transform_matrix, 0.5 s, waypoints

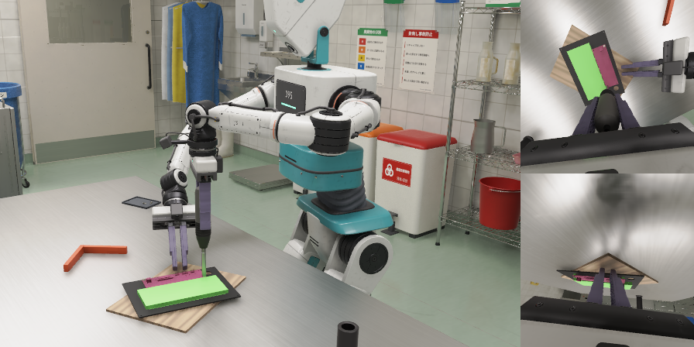R 523 170 783, 14 76 -63, -98 18 0, 13. L 481 253 926, 0 0 -100, -14 -99 0, 38. Base. Camera 831 1484 1400, -36 -89 -27, -93 37 1
right matrix: -0.111 -0.984 0.137 0.523 -0.625 0.177 0.760 0.170 -0.773 -0.001 -0.635 0.783; gripper: 0.013
left matrix: 0.990 -0.140 0.000 0.481 -0.140 -0.990 -0.001 0.253 0.000 0.001 -1.000 0.926; gripper: 0.038
base: 0.000 0.000 0.000

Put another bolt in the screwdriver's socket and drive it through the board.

right matrix: -0.112 -0.984 0.136 0.522 -0.628 0.176 0.758 0.170 -0.770 0.000 -0.638 0.781
left matrix: 0.990 -0.140 0.000 0.482 -0.140 -0.990 -0.001 0.253 0.000 0.001 -1.000 0.923; gripper: 0.028
